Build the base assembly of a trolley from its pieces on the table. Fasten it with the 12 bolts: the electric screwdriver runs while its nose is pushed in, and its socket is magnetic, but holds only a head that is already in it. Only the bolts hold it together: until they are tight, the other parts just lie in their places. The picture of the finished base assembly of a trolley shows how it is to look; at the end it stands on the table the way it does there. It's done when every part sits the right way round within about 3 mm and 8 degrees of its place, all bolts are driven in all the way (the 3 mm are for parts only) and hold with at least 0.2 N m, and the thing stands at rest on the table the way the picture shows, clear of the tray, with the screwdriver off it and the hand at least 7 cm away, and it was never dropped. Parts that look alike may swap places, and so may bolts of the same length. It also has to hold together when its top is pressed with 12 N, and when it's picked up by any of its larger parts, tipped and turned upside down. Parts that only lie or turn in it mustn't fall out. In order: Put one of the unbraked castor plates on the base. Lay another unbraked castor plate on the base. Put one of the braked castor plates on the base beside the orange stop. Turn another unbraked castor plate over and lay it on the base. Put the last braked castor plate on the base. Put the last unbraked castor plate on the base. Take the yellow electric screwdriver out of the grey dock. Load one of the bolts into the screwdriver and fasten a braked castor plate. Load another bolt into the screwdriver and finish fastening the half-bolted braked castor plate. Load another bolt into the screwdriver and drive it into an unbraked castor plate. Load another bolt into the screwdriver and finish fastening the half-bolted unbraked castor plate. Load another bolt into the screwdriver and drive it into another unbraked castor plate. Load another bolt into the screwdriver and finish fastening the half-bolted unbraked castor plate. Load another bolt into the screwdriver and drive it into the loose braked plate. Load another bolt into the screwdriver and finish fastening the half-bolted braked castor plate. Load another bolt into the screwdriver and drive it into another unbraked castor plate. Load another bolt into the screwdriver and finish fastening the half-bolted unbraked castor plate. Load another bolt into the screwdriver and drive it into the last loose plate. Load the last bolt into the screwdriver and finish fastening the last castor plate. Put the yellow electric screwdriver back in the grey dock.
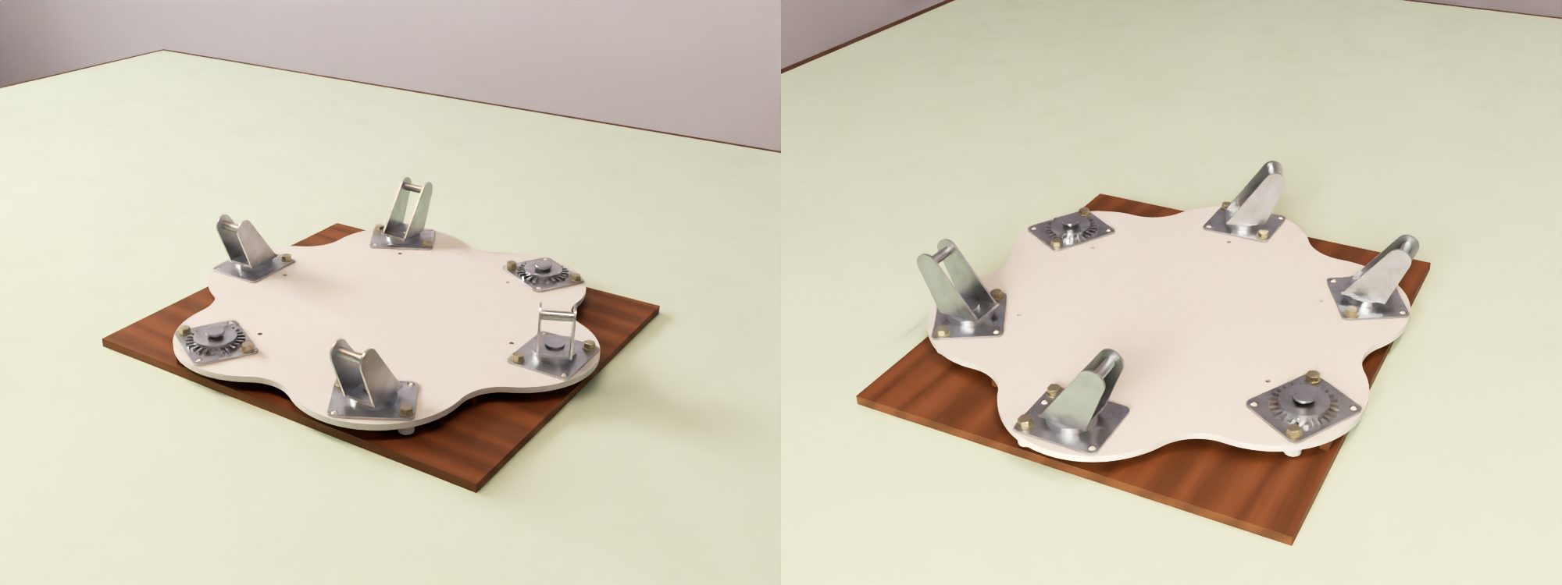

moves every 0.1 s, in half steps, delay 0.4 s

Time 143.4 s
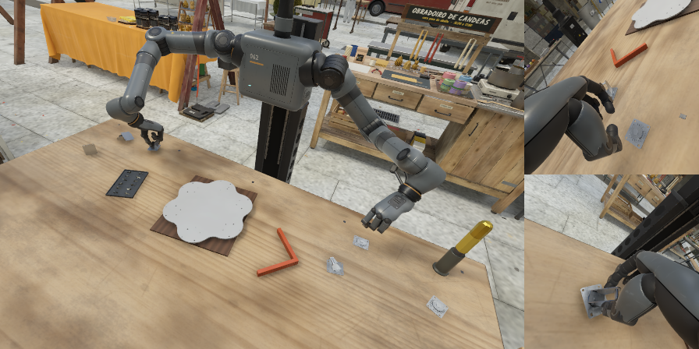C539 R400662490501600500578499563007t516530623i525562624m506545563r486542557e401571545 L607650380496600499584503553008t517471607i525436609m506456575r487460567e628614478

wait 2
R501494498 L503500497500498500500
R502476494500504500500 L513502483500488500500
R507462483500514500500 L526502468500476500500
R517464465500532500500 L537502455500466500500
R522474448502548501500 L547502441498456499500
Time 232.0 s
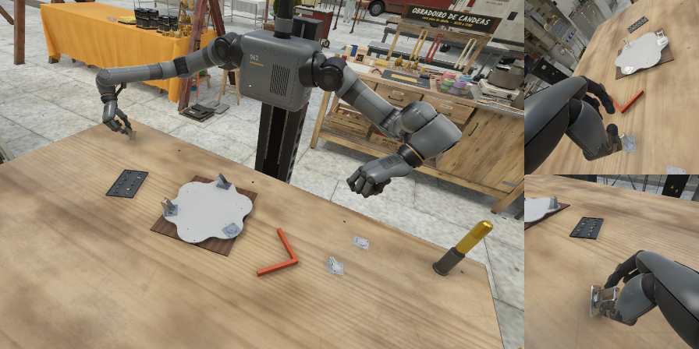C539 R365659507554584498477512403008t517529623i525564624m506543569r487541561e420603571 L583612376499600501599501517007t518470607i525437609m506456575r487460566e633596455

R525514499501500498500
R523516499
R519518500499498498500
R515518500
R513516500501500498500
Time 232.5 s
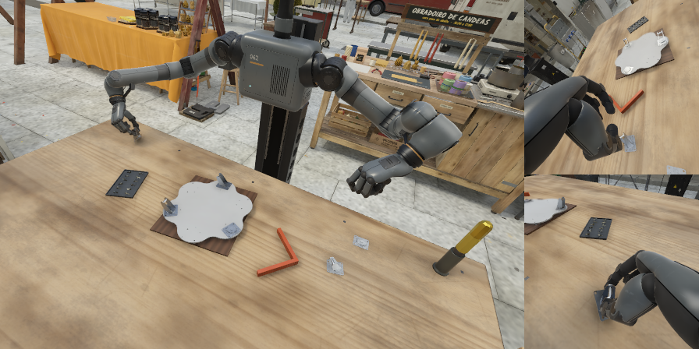C539 R373660506555583498477512403008t517529623i525564624m506543569r487541561e424604576 L583612376499600501599501517007t518470607i525437609m506456575r487460566e633596455

R508512500
Rt501503499
R500502500
hold
hold
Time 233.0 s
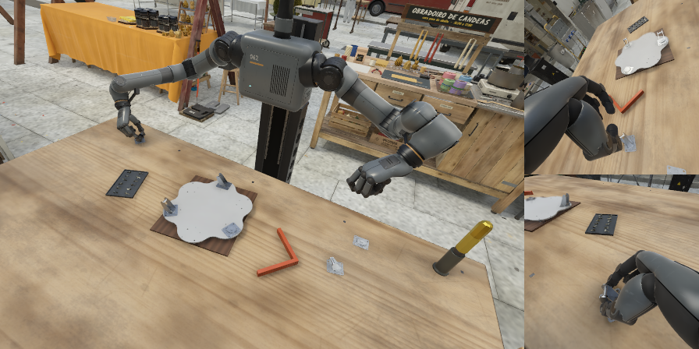C539 R378665506557582498478513403008t517529623i525563624m506543569r487541561e427606577 L583612376499600501599501517007t518470607i525437609m506456575r487460566e633596455

hold
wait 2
Rt501505499
Rt501510498i499492498m500500499
R500498500t502515496i499487496m500501498r500501499
R500494500t502515496i499486495m500500497r500501498
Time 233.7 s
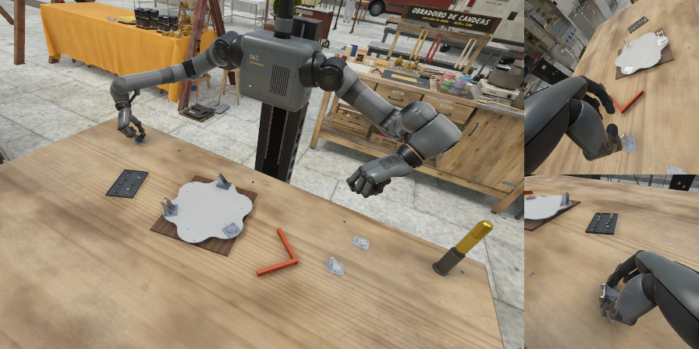C539 R378665506557582498478513403008t517528623i525563624m506543569r487541561e427606577 L583612376499600501599501517007t518470607i525437609m506456575r487460566e633596455

R500490500t503515496i499486495m500500497r500501497
R500488500m500500497
R500488500i499486495r500501498
Rm500501498
hold
hold
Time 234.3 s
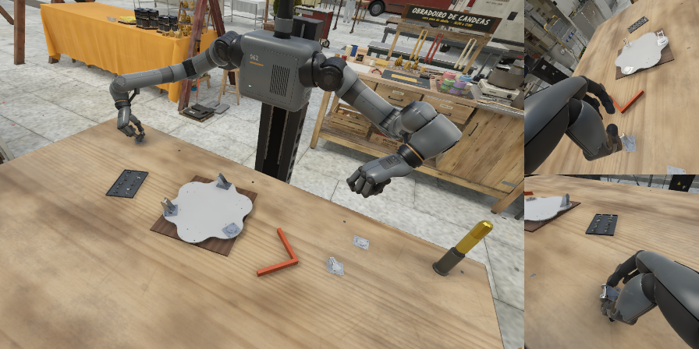C539 R378664506557582498478513403006t516530623i525562624m506544566r487542558e427606577 L583612376499600501599501517007t518470607i525437609m506456575r487460566e633596455

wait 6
Rt504515496
hold
hold
hold
R500496500 L502502501t500501500i500499500
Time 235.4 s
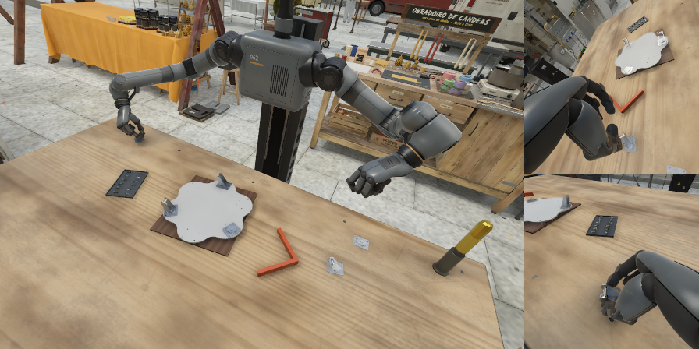C539 R378663506557582498478513403007t516530623i525562624m506545563r486543557e427605578 L583612376499600501599501517007t518470607i525437609m506456575r487460566e633596455

R502480501 L508516500500504500500
R504460499 L518532503500510500500
R511440491e500476521 L532552506499516502500
R525428480500502500500 L540566506499520502500
R543430467500504500500 L544576505499522502500
R562442454500504500500i499485495 L546584506499524502500
